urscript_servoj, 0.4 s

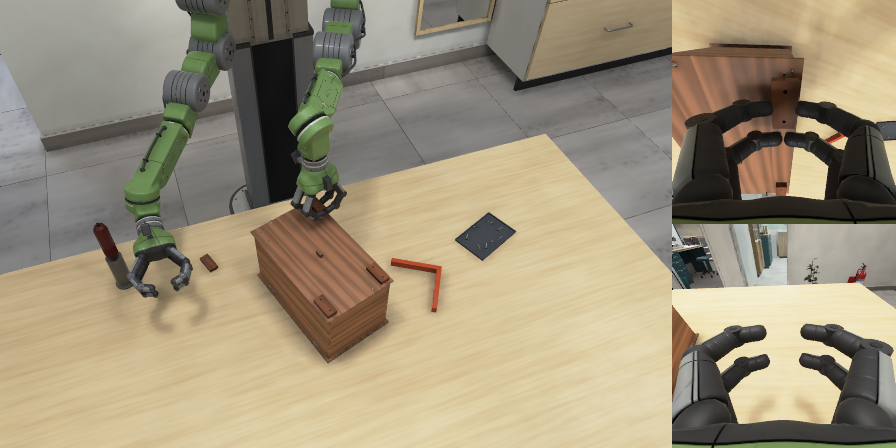R joints 35 2 72 6 89 -40 14, 711 -471 927, 97 0 -26, 0 -100 -1, 33, tips 18 -25 131, 18 24 130, -18 25 131, -18 -24 130. L joints -29 48 41 12 37 -121 -4, 629 -79 958, 8 4 -100, -29 96 2, 19, tips 18 18 130, 18 -17 130, -18 -9 127, -18 8 127. Torso joints 682. Base. Camera 1500 -364 1988, -61 23 -76, 34 94 0
servoj([0.6129, 0.0328, 1.2485, 0.1044, 1.5568, -0.7039, 0.2366]) # right
rq_move(188) # right
set_thumb([0.018, -0.025, 0.131]) # right
set_index([0.018, 0.024, 0.130]) # right
set_middle([-0.018, 0.025, 0.131]) # right
set_ring([-0.018, -0.024, 0.130]) # right
servoj([-0.4975, 0.8339, 0.7201, 0.2055, 0.6473, -2.1135, -0.0677]) # left
rq_move(216) # left
set_thumb([0.018, 0.018, 0.130]) # left
set_index([0.018, -0.017, 0.130]) # left
set_middle([-0.018, -0.009, 0.127]) # left
set_ring([-0.018, 0.008, 0.127]) # left
set_torso([0.682])
set_base([0.000, 0.000, 0.0000])

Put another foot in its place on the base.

servoj([0.6127, 0.0321, 1.2496, 0.1043, 1.5562, -0.7037, 0.2370]) # right
set_index([0.018, 0.025, 0.131]) # right
set_ring([-0.018, -0.025, 0.130]) # right
servoj([-0.5072, 0.8309, 0.6992, 0.1987, 0.6354, -2.1001, -0.0570]) # left
rq_move(246) # left
set_thumb([0.018, 0.012, 0.128]) # left
set_index([0.018, -0.009, 0.127]) # left
